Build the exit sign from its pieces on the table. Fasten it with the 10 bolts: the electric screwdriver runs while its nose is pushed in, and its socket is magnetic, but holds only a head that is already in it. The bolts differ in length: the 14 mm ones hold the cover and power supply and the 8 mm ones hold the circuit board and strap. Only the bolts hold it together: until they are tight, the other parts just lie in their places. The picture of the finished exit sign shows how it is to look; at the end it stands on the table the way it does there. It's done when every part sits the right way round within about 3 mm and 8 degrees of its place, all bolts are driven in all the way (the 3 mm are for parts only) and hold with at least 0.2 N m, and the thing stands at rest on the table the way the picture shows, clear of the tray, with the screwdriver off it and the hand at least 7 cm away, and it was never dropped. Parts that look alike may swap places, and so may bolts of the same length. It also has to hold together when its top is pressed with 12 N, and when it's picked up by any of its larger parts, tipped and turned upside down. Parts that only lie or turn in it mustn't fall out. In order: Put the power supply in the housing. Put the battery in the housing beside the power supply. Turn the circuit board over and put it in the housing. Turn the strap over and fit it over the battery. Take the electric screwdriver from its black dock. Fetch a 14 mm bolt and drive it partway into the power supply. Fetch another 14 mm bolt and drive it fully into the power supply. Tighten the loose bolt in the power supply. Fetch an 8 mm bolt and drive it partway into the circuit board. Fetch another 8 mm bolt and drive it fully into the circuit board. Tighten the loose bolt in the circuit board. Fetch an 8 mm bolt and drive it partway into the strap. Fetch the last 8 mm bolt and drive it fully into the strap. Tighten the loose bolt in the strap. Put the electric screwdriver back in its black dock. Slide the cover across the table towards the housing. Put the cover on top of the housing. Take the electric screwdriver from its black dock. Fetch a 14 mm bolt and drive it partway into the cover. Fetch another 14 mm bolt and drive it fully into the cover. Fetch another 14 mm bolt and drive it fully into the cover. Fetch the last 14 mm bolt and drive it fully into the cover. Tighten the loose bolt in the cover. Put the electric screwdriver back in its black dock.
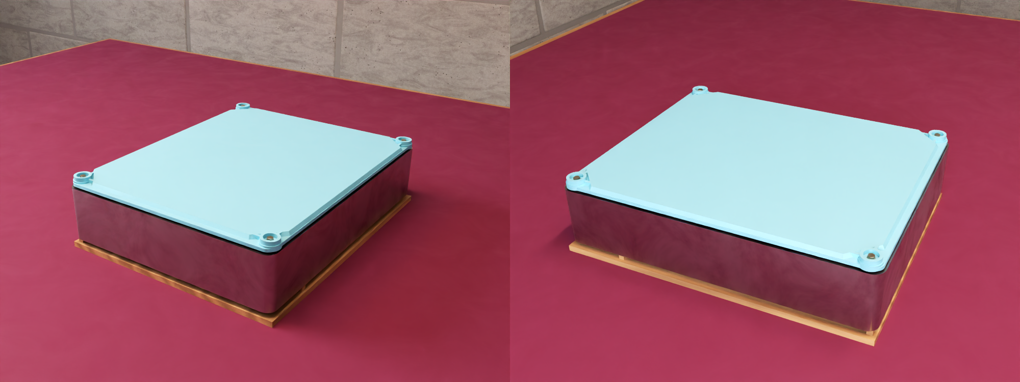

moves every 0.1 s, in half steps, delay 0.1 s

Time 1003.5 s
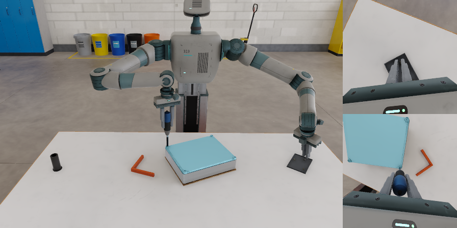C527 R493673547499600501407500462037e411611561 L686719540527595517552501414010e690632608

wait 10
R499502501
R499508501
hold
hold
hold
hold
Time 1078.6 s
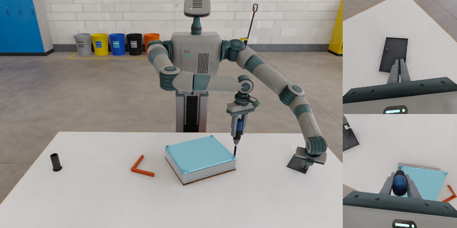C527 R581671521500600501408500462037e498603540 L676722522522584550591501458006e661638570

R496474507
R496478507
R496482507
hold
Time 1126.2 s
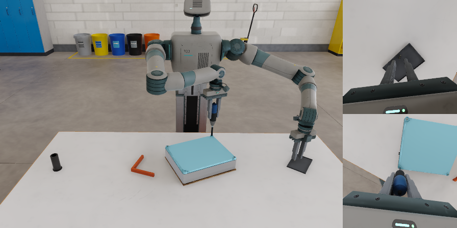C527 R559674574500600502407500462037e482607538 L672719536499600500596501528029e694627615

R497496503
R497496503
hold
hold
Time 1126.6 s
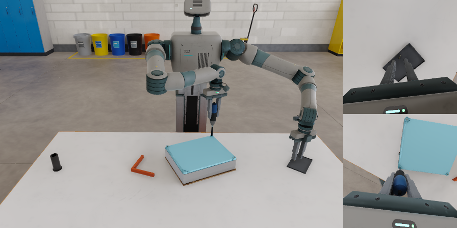C527 R559674574500600501407500462037e482607538 L672719536499600500596501528029e694627615

hold
hold
hold
hold
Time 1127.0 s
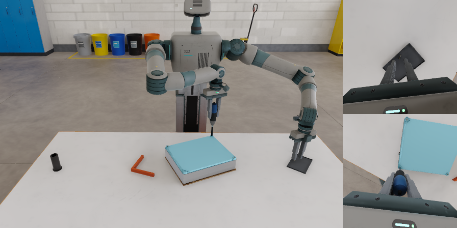C527 R559674574500600501407500462037e482607538 L672719536499600500596501528029e694627615

hold
hold
hold
hold
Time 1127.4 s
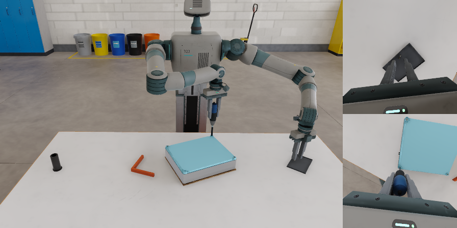C527 R559674574500600501407500462037e482607538 L672719536499600500596501528029e694627615

R499500501
R499502501
R499504501
hold
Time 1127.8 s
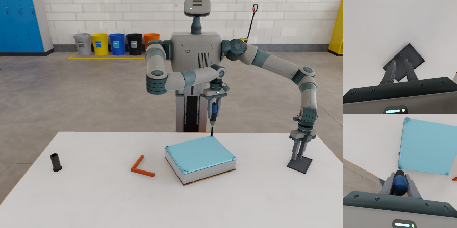C527 R559674574500600501407500462037e482607538 L672719536499600500596501528029e694627615

R497504503
hold
R497504503
hold
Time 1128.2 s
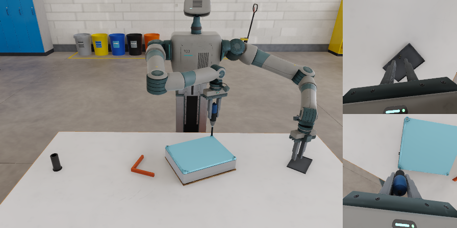C527 R559674574500600501407500462037e482607538 L672719536499600500596501528029e694627615

hold
R497504503
hold
hold
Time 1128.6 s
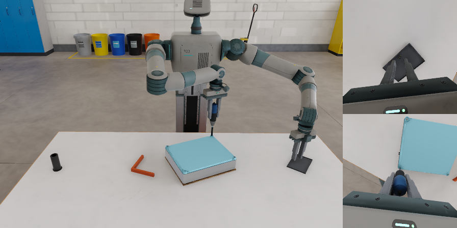C527 R559675574500600501407500462037e482607538 L672719536499600500596501528029e694627615

R497504503
hold
hold
R497504503
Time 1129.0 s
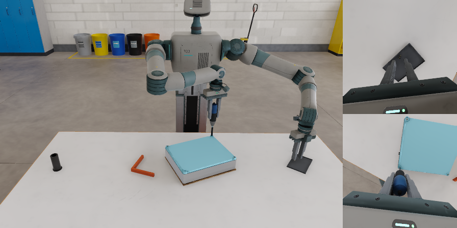C527 R559675574500600501407500462037e482608538 L672719536499600500596501528029e694627615

hold
hold
R499504501
hold
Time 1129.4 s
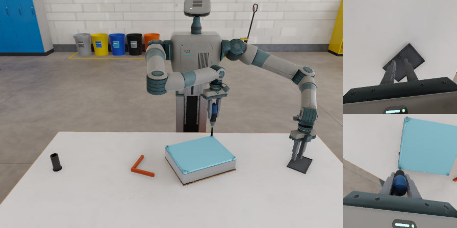C527 R559675574500600501407500462037e482608538 L672719536499600500596501528029e694627615

R497506503
R497504503
hold
hold
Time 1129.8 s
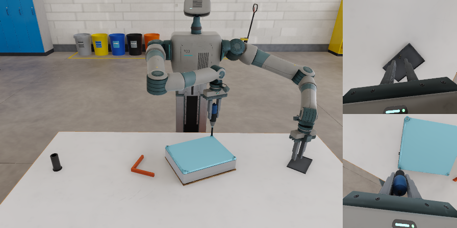C527 R559675574500600501407500462037e482608538 L672719536499600500596501528029e694627615

R496504501
hold
hold
R497504503
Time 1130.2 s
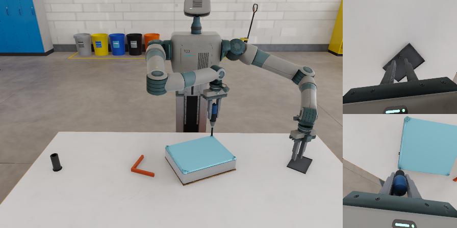C527 R559675574500600501407500462037e482608538 L672719536499600500596501528029e694627615

hold
hold
R499504501
hold
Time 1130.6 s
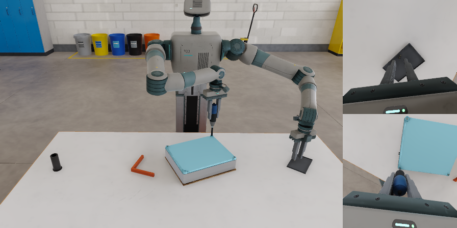C527 R559675574500600501407500462037e482608538 L672719536499600500596501528029e694627615

hold
R497506503
hold
R497504503
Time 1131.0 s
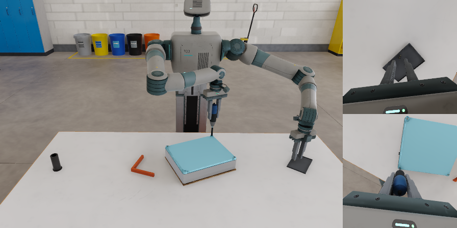C527 R559676574500600501407500462037e482608538 L672719536499600500596501528029e694627615

hold
hold
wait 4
Re497568511
hold
